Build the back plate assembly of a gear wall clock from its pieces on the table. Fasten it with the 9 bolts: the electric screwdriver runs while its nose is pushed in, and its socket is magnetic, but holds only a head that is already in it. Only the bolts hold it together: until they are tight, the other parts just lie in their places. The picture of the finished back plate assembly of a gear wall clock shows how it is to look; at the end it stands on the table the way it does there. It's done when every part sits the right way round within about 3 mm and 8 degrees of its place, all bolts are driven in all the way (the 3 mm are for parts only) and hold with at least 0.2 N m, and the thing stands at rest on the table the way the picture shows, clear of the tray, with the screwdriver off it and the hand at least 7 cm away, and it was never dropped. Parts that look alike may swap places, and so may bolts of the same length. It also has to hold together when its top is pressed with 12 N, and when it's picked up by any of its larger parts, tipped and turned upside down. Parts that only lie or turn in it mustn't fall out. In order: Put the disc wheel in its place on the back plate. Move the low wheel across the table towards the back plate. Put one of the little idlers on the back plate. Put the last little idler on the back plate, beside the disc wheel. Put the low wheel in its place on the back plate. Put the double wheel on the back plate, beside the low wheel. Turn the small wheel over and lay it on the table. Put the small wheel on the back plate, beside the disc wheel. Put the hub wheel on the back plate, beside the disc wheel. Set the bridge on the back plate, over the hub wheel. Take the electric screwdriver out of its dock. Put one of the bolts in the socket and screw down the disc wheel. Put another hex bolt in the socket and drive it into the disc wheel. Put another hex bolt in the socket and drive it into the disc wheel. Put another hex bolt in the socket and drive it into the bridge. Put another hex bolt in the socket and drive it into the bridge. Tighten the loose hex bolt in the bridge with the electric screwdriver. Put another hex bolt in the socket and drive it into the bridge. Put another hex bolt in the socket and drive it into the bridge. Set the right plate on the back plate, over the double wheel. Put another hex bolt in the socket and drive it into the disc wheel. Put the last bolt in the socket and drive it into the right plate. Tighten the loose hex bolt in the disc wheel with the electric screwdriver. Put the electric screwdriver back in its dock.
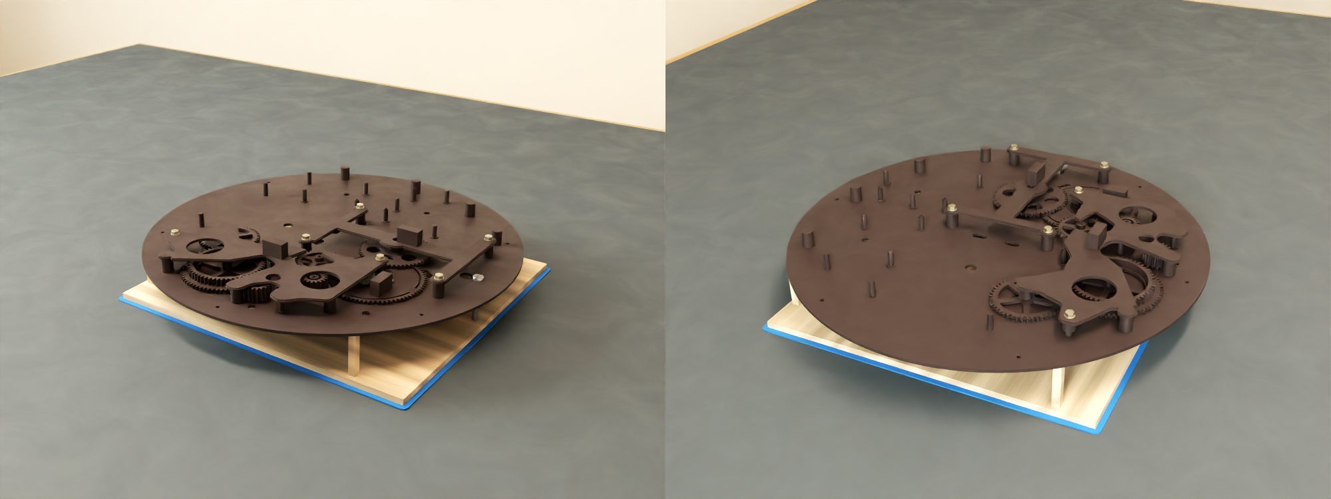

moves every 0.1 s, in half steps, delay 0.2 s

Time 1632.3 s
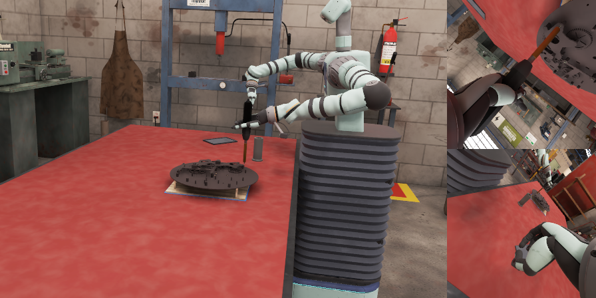C514 R542580806500600500484500401001t515529590i515550592m506537562e608515852 L518566622414513450546477415000t520442597i517439605m504467603e624529587

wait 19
L498498500
L496498501
L498498502
L501498504
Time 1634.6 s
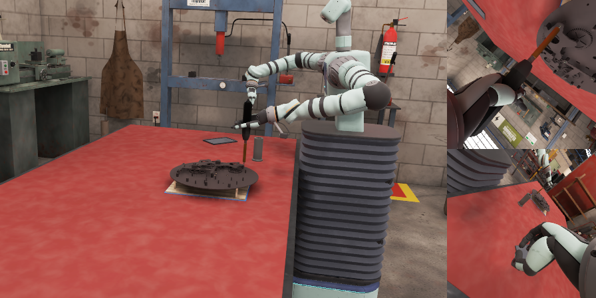C514 R542580806500600500484500401001t515529590i515550592m506537562e608515852 L517566622414513450547477415000t520442597i517439605m504467603e623530587

L501498504
L502498502
L502500500
hold
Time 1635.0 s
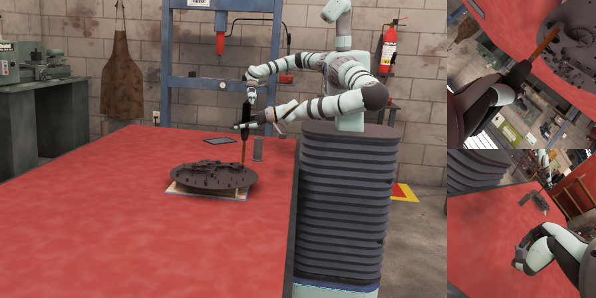C514 R542580806500600500484500401001t515529590i515550592m506537562e608515852 L517567623414513450547477415000t520442597i517439605m504467603e622530587

L504498501t501485489
hold
hold
hold
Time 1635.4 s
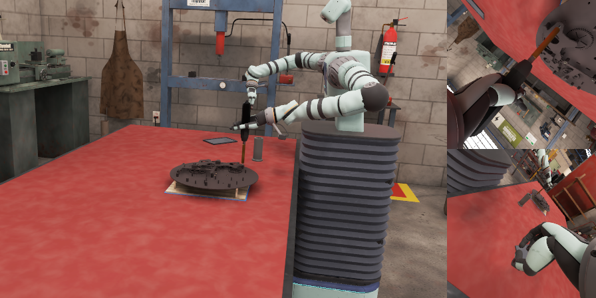C514 R542580806500600500484500401001t515529590i515550592m506537562e608515852 L517567623414513450547477415000t520442597i517439605m504467603e622531587

hold
hold
hold
hold
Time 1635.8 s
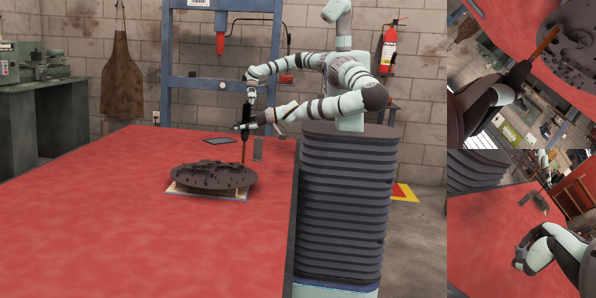C514 R542580806500600500484500401001t515529590i515550592m506537562e608515852 L517567623414513450546477415000t520442597i517439605m504467603e622531587

hold
hold
hold
hold
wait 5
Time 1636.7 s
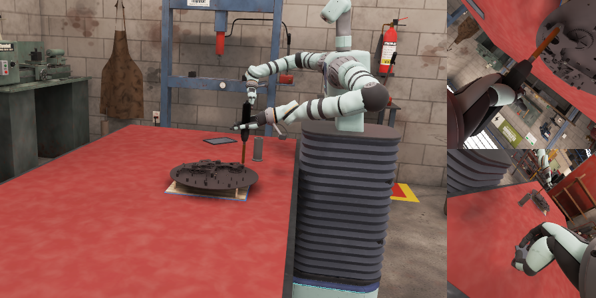C514 R542580806500600500484500401001t515529590i515550592m506537562e608515852 L517567623414513450546477415000t520442597i517439605m504467603e622531587

hold
Lm500503498
hold
hold
Lm500502499
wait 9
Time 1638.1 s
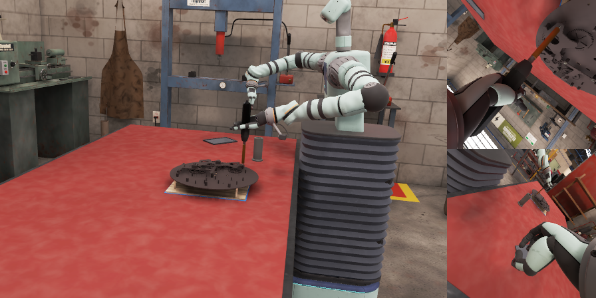C514 R542580806500600500484500401001t515529590i515550592m506537562e608515852 L517567623414513450546477415000t520442597i517439605m504468602e622531587

hold
hold
hold
hold
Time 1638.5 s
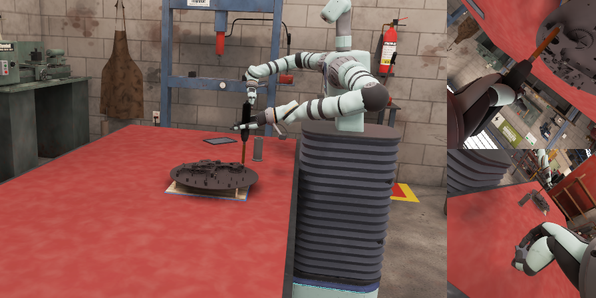C514 R542580806500600500484500401001t515529590i515550592m506537562e608515852 L517567623414513450546477415000t520442597i517439605m504468602e622531587

hold
Lm500501500
hold
Lm500502499
L502496500
L500498500
hold
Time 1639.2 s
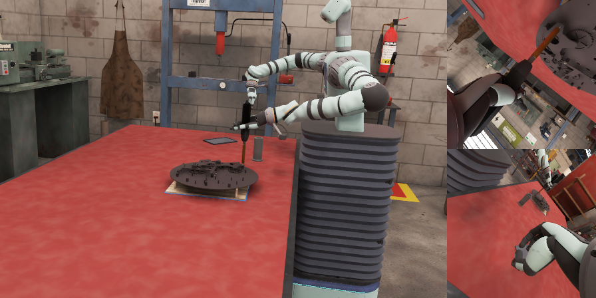C514 R542580806500600500484500401001t515529590i515550592m506537562e608515852 L517567623414513450546477415000t520442597i517439605m504467603e622531587

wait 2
L502496500
L502498500
L500498500
L500498500
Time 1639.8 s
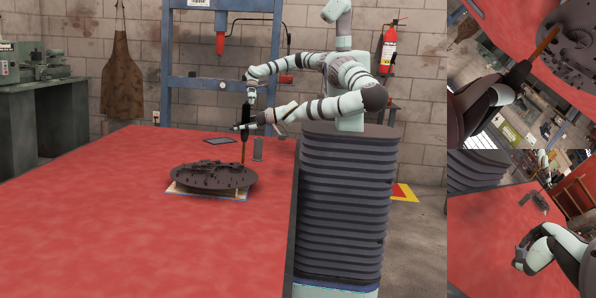C514 R542580806500600500484500401001t515529590i515550592m506537562e608515852 L516568623414513450546477415000t520442597i517439605m504467603e622531587

hold
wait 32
L502498502
hold
L502498500
